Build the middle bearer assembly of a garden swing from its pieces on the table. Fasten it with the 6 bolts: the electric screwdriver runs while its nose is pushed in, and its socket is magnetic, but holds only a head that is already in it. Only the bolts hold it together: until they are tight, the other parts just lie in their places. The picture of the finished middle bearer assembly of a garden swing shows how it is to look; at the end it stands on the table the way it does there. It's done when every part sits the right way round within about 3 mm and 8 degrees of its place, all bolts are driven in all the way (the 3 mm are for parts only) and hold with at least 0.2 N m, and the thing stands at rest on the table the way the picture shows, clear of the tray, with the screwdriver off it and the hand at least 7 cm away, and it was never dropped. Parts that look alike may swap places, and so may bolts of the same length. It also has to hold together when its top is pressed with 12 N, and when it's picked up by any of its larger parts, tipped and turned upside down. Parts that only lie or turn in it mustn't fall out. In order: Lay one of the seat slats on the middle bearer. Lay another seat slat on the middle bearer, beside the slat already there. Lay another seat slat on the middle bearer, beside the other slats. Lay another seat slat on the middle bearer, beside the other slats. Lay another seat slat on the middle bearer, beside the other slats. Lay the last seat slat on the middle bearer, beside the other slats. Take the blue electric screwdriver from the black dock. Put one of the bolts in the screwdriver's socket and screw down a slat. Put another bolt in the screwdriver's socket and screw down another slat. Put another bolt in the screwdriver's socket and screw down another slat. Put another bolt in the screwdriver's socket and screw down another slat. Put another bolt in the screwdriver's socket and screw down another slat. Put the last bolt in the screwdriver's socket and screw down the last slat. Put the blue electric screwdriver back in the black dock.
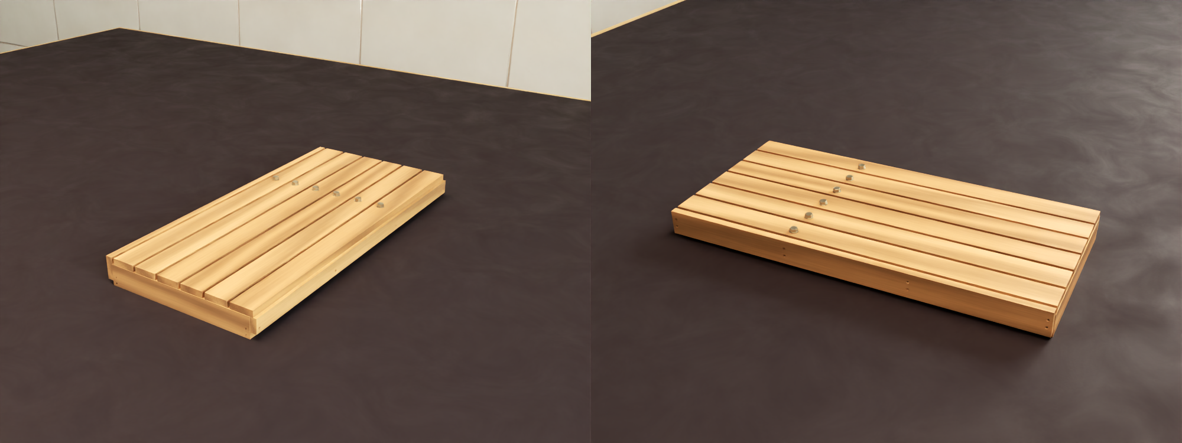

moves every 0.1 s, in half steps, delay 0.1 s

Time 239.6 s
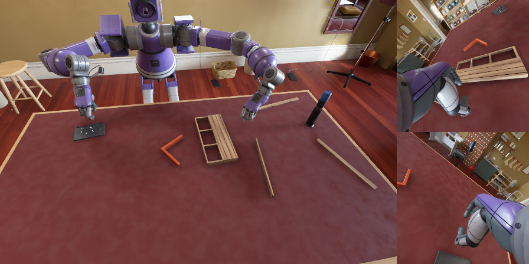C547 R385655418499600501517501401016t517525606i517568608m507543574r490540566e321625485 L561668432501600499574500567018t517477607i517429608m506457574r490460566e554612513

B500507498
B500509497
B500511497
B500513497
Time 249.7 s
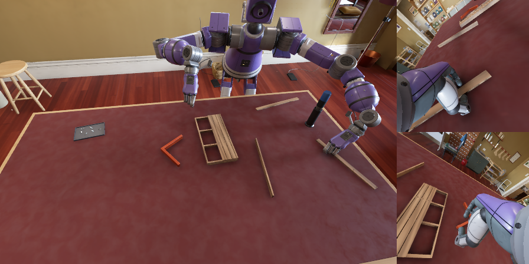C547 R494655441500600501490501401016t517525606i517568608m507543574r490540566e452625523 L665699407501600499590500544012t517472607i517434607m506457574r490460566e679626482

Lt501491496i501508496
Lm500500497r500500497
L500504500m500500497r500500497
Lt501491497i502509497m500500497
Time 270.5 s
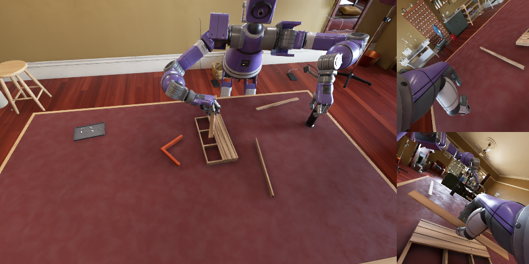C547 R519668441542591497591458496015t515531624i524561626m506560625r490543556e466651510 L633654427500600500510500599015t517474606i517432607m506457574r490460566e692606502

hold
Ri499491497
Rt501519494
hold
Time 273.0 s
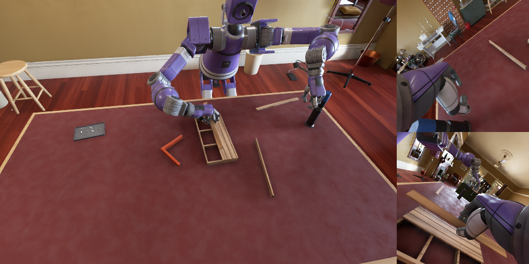C547 R517668425541591508589458519015t514531624i523561625m506561625r490543556e449651479 L630654440500600500485500599015t517474606i517432607m506457574r490460566e669606527

hold
hold
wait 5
Rt503519494
hold
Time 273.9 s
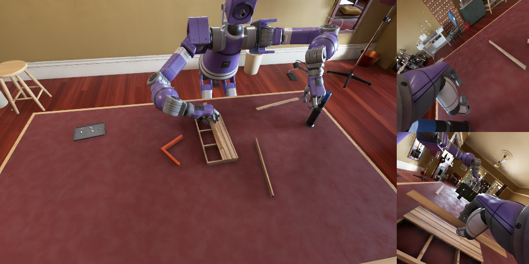C547 R517668425541591508589458519015t514531624i523561625m506561625r490543556e449651479 L630654440500600500485500599015t517474606i517432607m506457574r490460566e669606527

Rt502519494
hold
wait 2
R500502500
R500510500
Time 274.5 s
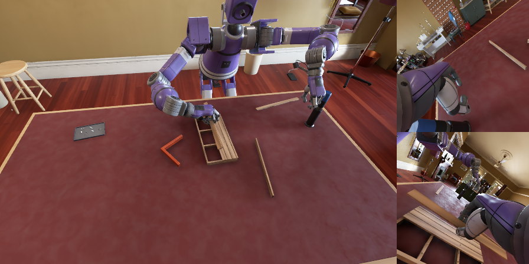C547 R517668425541591508589458519015t515530624i523561625m506560625r490543556e449651479 L630654440500600500485500599015t517474606i517432607m506457574r490460566e669606527

R500522500500502500500
R502538500
R502548500500502498500
R500546500
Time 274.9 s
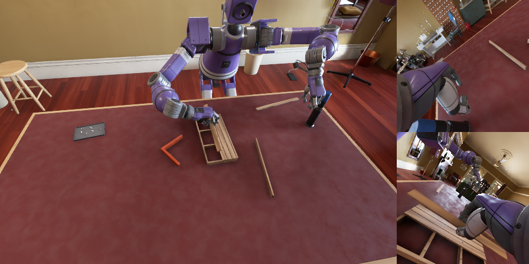C547 R517673425542591508589458518015t515530624i523561625m506560625r490543556e449653480 L630654440500600500485500599015t517474606i517432607m506457574r490460566e669606527

R500538500498502500500
R502532500
R500522500
R500512500
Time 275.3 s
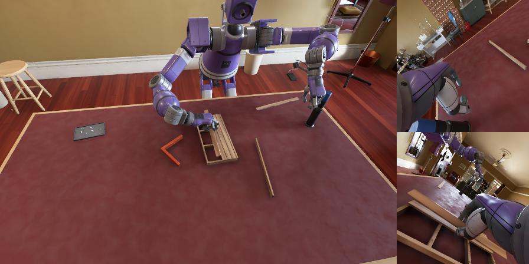C547 R517682425542590506589457517015t515530624i523561625m506560625r490543556e450657482 L630654440500600500485500599015t517474606i517432607m506457574r490460566e669606527

R500504500
hold
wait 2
Rt501519494
Ri499492497
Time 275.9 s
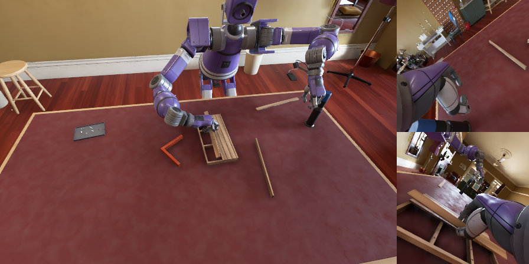C547 R517683425542590506589457517015t515530624i523561625m506560625r490543556e450657482 L630654440500600500485500599015t517474606i517432607m506457574r490460566e669606527

hold
hold
hold
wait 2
R500508500
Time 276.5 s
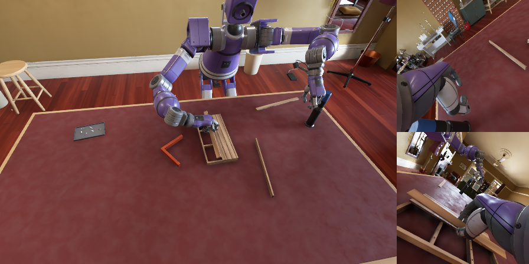C547 R517683425542590506589457517015t515530624i524561625m506561625r490543556e450657482 L630654440500600500485500599015t517474606i517432607m506457574r490460566e669606527

R498516500500498500500
R500520500
R500522500500498502500
R498520500500496502500
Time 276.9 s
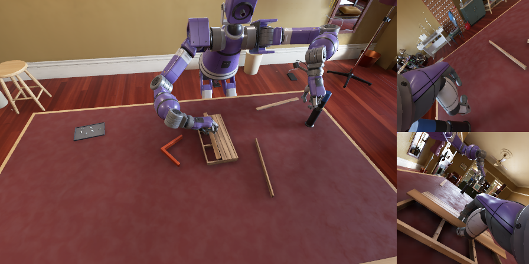C547 R517687425542591507589458518015t515530624i524561625m506561625r490543556e451658482 L630654440500600500485500599015t517474606i517432607m506457574r490460566e669606527

R498514498
R500508498
R500502500498500500500
hold
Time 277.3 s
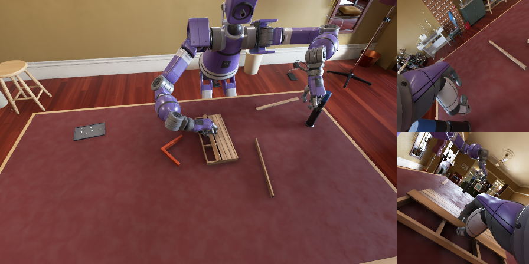C547 R517690425541591508589458520015t515530624i524561625m506561625r490543556e453659482 L630654440500600500485500599015t517474606i517432607m506457574r490460566e669606527

hold
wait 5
R500502500
R500504500498502500500
hold
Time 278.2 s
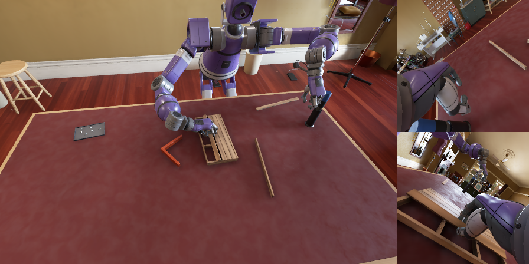C547 R517690425541591507589458520015t515530624i524561625m506561625r490543556e452659482 L630654440500600500485500599015t517474606i517432607m506457574r490460566e669606527

hold
Ri499492498
hold
hold
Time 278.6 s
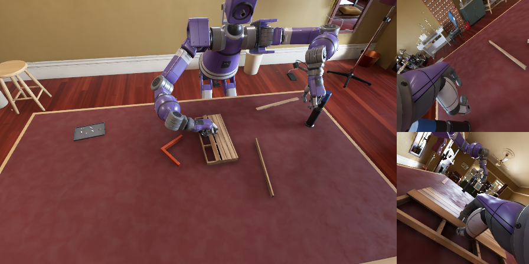C547 R517690425541591506589458520015t515531624i524561625m506561625r490543556e452659482 L630654440500600500485500599015t517474606i517432607m506457574r490460566e669606527

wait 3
Rt501514496i499494498m500493497
Rt500504499i500498499m500498499
Rt500499500i500501500m500501500
Rt500499500i500502500m500501500
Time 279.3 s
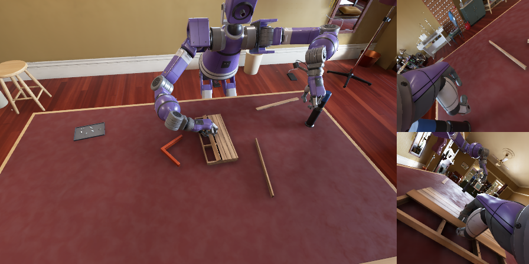C547 R517690425541591506589458520017t515530624i524561625m507561625r490543556e452659482 L630654440500600500485500599015t517474606i517432607m506457574r490460566e669606527

Rt500499500i500502500m500502500
Rt500498500i500503500m500502500
Rt500496500i500504500m500504500
Rt500497500i500504500r500499502
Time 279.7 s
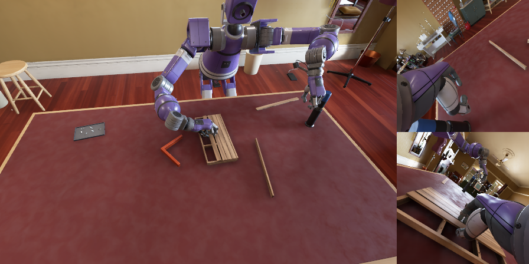C547 R517690425541591506589458520022t515527625i524565626m507564625r490543556e452659482 L630654440500600500485500599015t517474606i517432607m506457574r490460566e669606527

Rt500499500r500499505
Rt500501500r500499505
Rr500499506
Rr500499505
